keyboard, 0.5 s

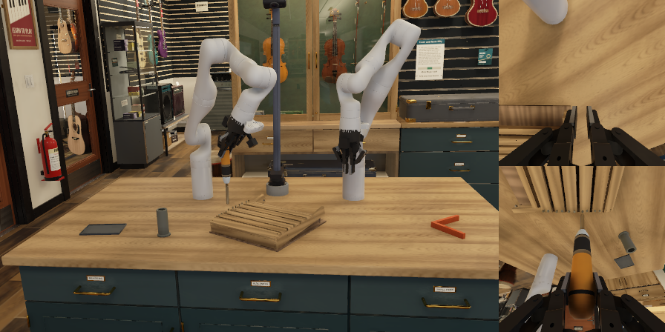R -98 346 1628, -42 84 34, -61 1 -79, 31. L 352 438 1673, -1 100 0, 79 1 -61, 14. Camera 633, -1 24 97, 100 4 0

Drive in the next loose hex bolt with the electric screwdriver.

R> d1 f15 s1 x10
